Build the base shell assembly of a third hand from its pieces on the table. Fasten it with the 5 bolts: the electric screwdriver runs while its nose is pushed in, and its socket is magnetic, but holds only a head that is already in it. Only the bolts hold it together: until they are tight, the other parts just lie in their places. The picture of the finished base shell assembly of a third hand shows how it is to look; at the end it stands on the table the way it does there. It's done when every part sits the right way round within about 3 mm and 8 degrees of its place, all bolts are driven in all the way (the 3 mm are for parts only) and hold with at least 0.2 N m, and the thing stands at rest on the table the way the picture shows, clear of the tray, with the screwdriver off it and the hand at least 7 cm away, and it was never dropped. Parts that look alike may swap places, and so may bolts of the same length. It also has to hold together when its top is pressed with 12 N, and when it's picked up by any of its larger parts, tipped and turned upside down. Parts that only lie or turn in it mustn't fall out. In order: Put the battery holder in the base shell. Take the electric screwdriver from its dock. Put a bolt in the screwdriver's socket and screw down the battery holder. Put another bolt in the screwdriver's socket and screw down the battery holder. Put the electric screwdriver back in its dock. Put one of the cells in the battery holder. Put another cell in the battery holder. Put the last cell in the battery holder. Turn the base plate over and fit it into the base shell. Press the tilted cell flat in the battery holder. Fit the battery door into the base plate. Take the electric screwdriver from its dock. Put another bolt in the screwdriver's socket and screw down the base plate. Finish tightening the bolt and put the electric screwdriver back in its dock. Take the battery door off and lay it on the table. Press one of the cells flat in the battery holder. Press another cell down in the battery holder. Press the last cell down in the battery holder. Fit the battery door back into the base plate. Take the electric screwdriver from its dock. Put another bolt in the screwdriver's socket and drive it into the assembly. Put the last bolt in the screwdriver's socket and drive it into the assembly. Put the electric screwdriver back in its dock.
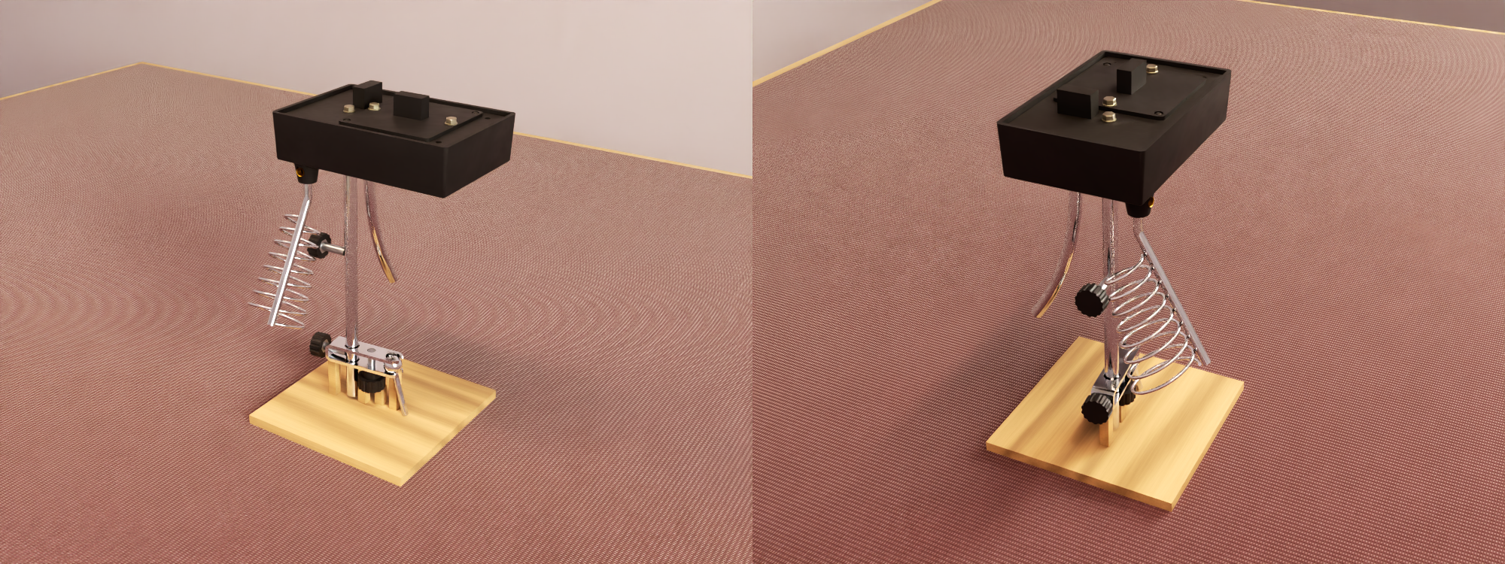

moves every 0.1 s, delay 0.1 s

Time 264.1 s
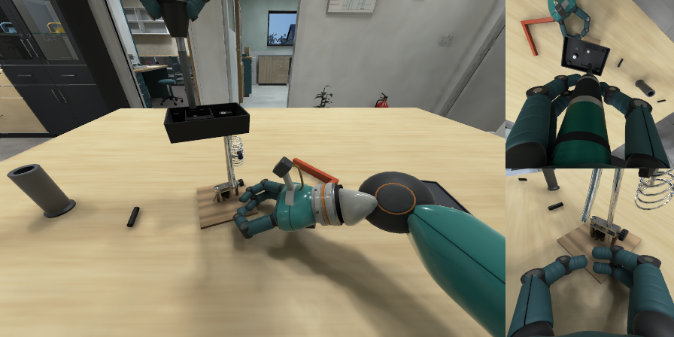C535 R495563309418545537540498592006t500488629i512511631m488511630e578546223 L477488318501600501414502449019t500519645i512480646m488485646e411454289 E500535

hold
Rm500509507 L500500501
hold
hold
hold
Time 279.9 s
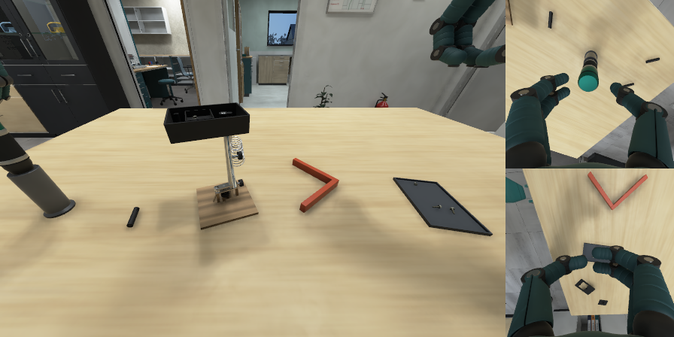C535 R564504309502600499501501600006t500488629i512511631m488511631e620470267 L399512313502600502413503450061t500539645i512462647m488462647e367451244 E500535

L500483500
L500493500
L500499500
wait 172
Lt500502501i500498501m500498501
Lt500510503i500490502m500489502
Lt500522503i500477502m500481502
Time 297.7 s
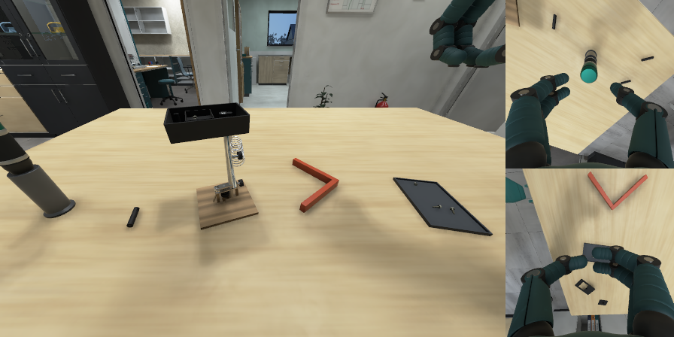C535 R564504309502600499501501600006t500488629i512511631m488511631e620470267 L399504313502600502413503450061t500540645i512462647m488462647e367450244 E500535

Lt500527501i500474501m500471500
Lt500523498i500474498m500473498
hold
Lt500510497
hold
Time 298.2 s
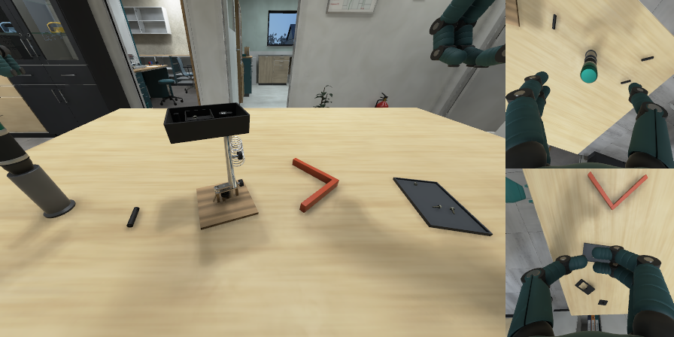C535 R564504309502600499501501600006t500488629i512511631m488511631e620470267 L399504313502600502413503450125t500570647i512429648m488428648e367450244 E500535

Lt500503499
hold
hold
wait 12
Lt500497501i500502500m500502500
L502498500500495500500t500488501i500510500m500511500
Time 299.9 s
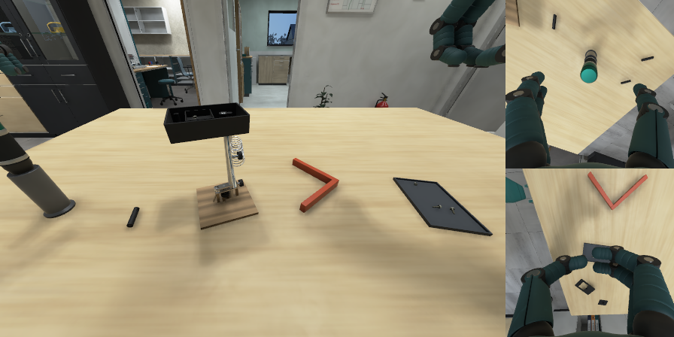C535 R564504309502600499501501600006t500488629i512511631m488511631e620470267 L399504313502600502413503450126t500575645i512427647m488426647e367450244 E500535

L506497500499489500500t500487501i500511500m500511500
L512503500499481500500t500489499i500510499m500510499
L517513500500473500500t500493499i500510499m500510499
L519519500499469500500t500495499i500511499m500510499e503503508
L520521500499468499500t500495500i500512500m500511500
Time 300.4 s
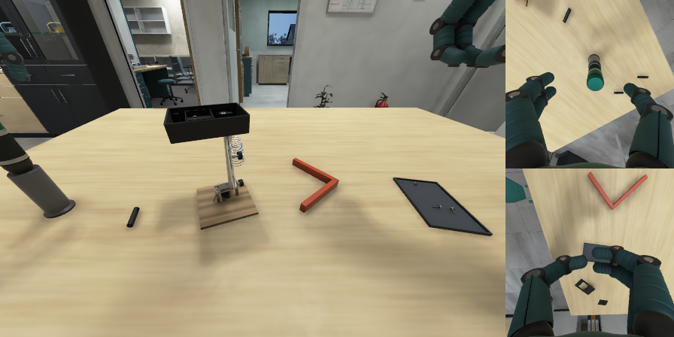C535 R564504309502600499501501600006t500488629i512511631m488511631e620470267 L405507313501600501435502424101t500560646i512442647m488442647e368451246 E500535

L520520501500468500500t500494500i500513499m500512500
L520522500499467500500t500493500i500513494m500513495
L520520500499467499500t500492500i500513490m500512492
L520520499500467499500t500492500i500513486m500513485
L520520499500467500500t500491497i500511489m500511488
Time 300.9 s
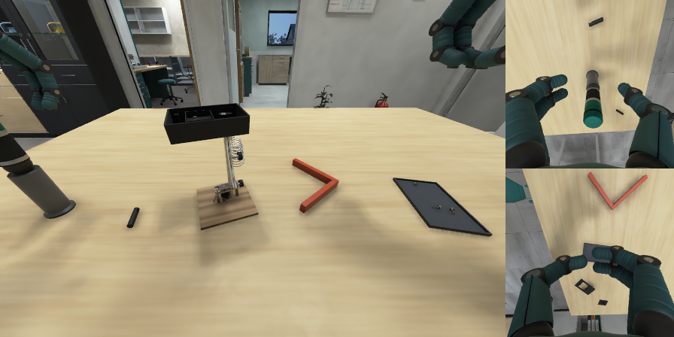C535 R564504309502600499501501600006t500488629i512511631m488511631e620470267 L416518313501600501491501400071t500550646i512463639m488461641e370455252 E500535

L519520500499467500500t500491493i500510494m500511492
L519520500499468500500t500491490i500510498m500510497
L520521500500468500500t500487486i500511499m500511499e507509513
L520520500500467500500t500489490i500505500m500505500
L520518500500467500500t500491494i500505500m500505500
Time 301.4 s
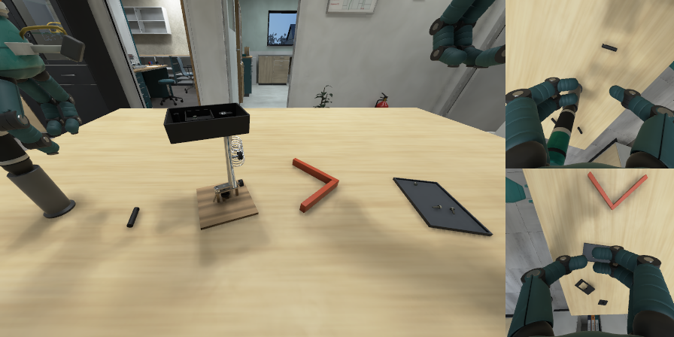C535 R564504309502600499501501600006t500488629i512511631m488511631e620469267 L426530313501600500550500414038t500534633i512479631m488478631e374460259 E500535

L520519500500467500500t500494498i500503500m500504500
L518521500500467500500t500495500
L514522500500467500500t500492500
L510525500500467500500
L507526500500468500500t500495500e506513506
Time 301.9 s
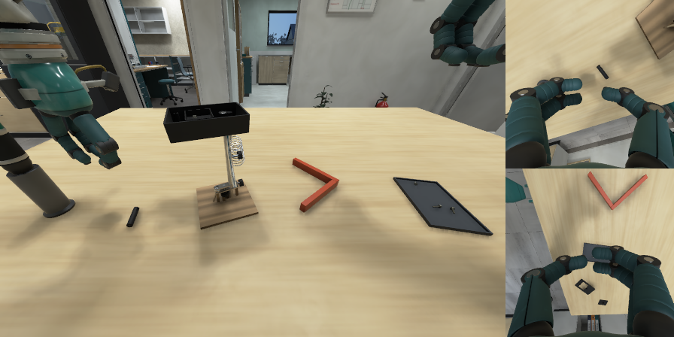C535 R564504309502600499501501600006t500488629i512511631m488511631e620469267 L436541313500600500591500460024t500523630i512482631m488482630e378468265 E500535

L507526500500468500500t500500499i500501500m500501500
L507526500500468500500t500498499i500503499m500503499
L507528500500469500500t500496497i500505498m500505498
L505528500500477500500t500495498
L502525500500488500500t500499501i500498501m500498501
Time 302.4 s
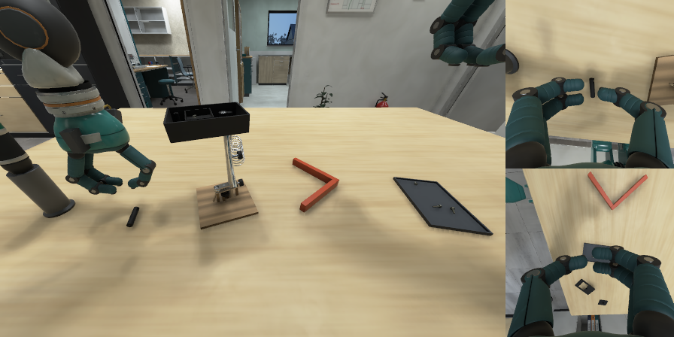C535 R564504309502600499501501600006t500488629i512511631m488511631e620469267 L440556313500600500599500517016t500518628i512486629m488486629e382477268 E500535

L501516500
Lt500502502
hold
L500500500
hold
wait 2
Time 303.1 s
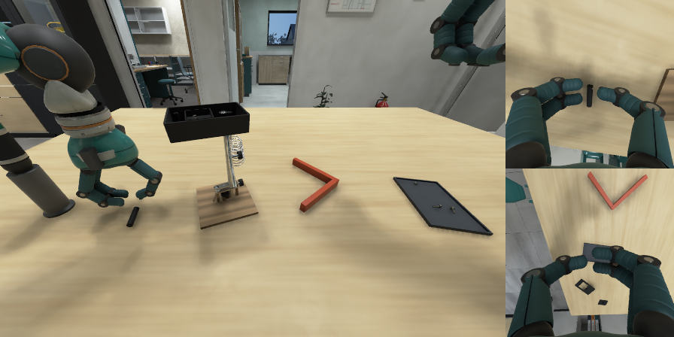C535 R564504309502600499501501600006t500488629i512511631m488511631e620469267 L440561313500600500597500523019t500518629i512483631m488483631e383482269 E500535

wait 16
Li500499500m500499500
L502502495500499500500
L504505488
L505508485
L505509485
L503509490
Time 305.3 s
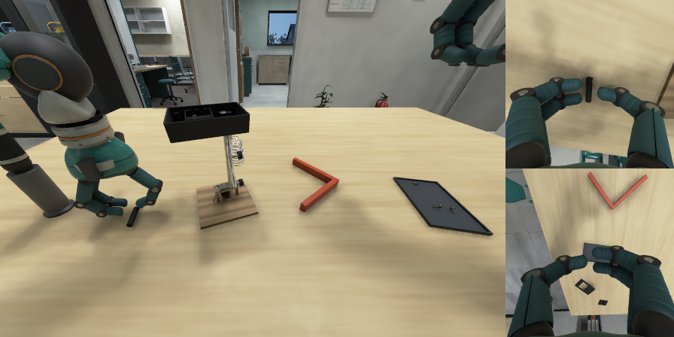C535 R564504309502600499501501600006t500488629i512511631m488511631e620469267 L442564308500600500597500524020t500519629i512482631m488482631e383483268 E500535

L502509496e501501500
L501506499
L500502500
hold
hold
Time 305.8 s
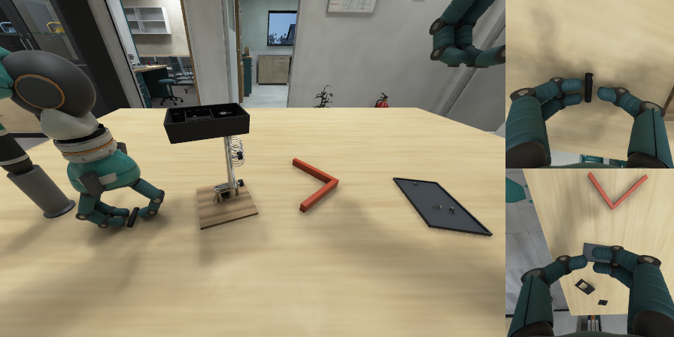C535 R564504309502600499501501600006t500488629i512511631m488511631e620470267 L442567306500600500597500524020t500519629i512482631m488482631e383484267 E500535

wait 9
Lt500496500i500504500m500503500
Lt500495500i500505500m500505500
Lt500495500i500505500m500505500
Lt500496500i500505500m500505500
Lt500497500i500505500m500505500
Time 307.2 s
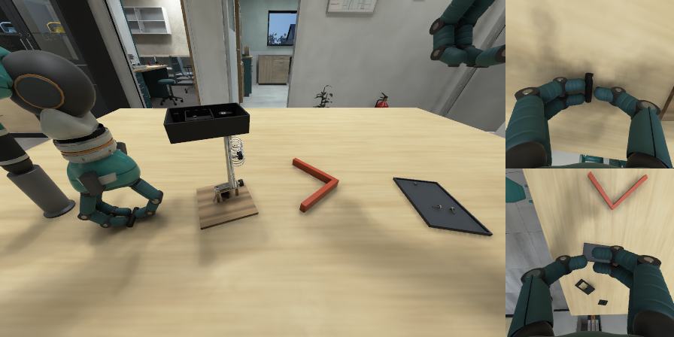C535 R564504309502600499501501600006t500488629i512511631m488511631e620470267 L442567306500600500597500524012t500514629i512486631m488486631e383484267 E500535

Lt500497500i500505500m500505500
Lt500497500i500505500m500505500
Lt500501500i500501500m500505500
Lt500499499i500502499m500501499
Lt500497497i500503498m500502498
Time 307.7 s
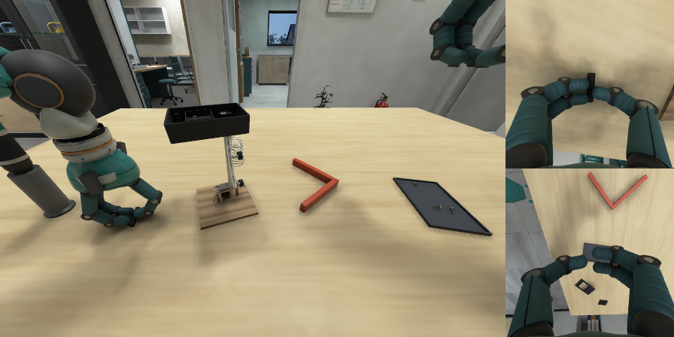C535 R564504309502600499501501600006t500488629i512511631m488511631e620470267 L442567306500600500597500524005t500513630i512491631m488491631e383484267 E500535

Lt500496497
Lt500495497i500504498m500503498
hold
hold
hold
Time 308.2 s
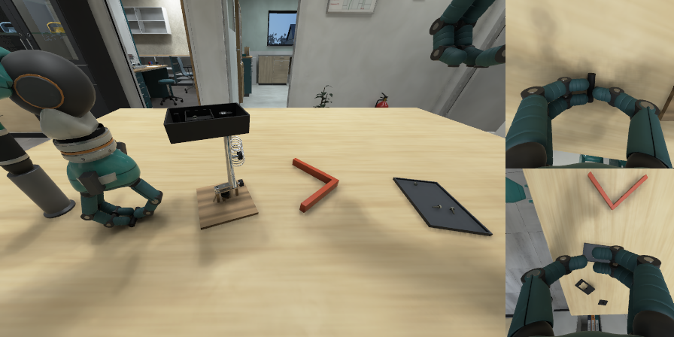C535 R564504309502600499501501600006t500488629i512511631m488511631e620470267 L442567306500600500597500524004t500512630i512491631m488491631e383484267 E500535

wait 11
L500499500
L500496500
L500493500
L500492501
L500493501
L500496500
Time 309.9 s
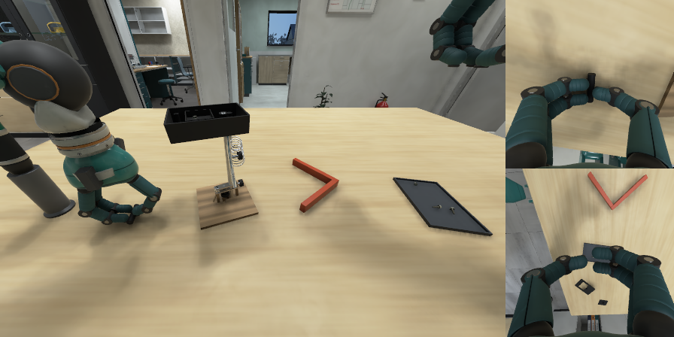C535 R564504309502600499501501600006t500488629i512511631m488511631e620470267 L442565306500600500597500524004t500512630i512491631m488491631e383483267 E500535

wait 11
Lm500504498
hold
hold
hold
hold
Li500503499
hold
hold
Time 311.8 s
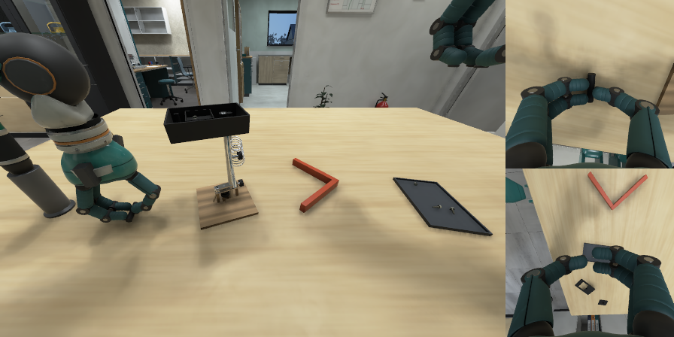C535 R564504309502600499501501600006t500488629i512511631m488511631e620470267 L442564306500600500597500524004t500512630i512491631m488491631e383482267 E500535

hold
L501493500500504500500
L502482500501510500500
L504473501501518500500
L506468501500527500500
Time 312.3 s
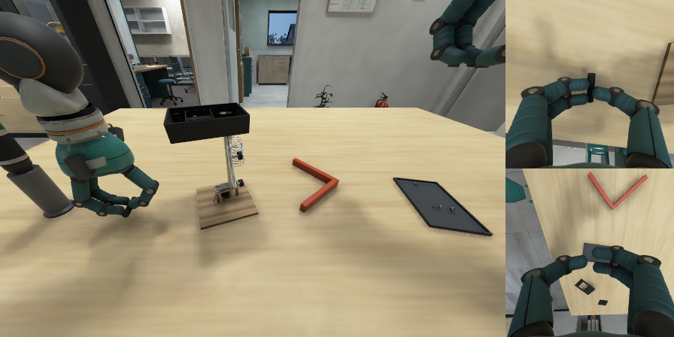C535 R564504309502600499501501600006t500488629i512511631m488511631e620470267 L443559306500600501599500513004t500512630i512491631m488491631e382480267 E500535

L508466502500533500500
L508466502500534500500
L509467502499534499500
L509466503499534499500e504480506
L509466503500534500500
